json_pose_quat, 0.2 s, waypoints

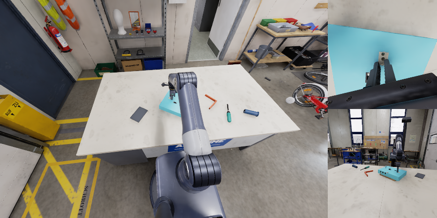R 686 2 80, -1 0 -100, 99 -13 -1, 12. Base. Head -6 54. Camera 15 146 843, 58 -6 -81, -10 -99 0
{"arm": {"position": [0.686, 0.002, 0.080], "rotation": [0.003, -0.751, -0.660, 0.005], "gripper": 0.012}, "base": [0.000, 0.000, 0.000], "head": [-0.103, 0.941]}

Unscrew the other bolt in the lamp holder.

{"arm": {"rotation": [0.003, -0.749, -0.662, 0.004], "gripper": 0.000}, "base": [0.000, 0.001, 0.000]}
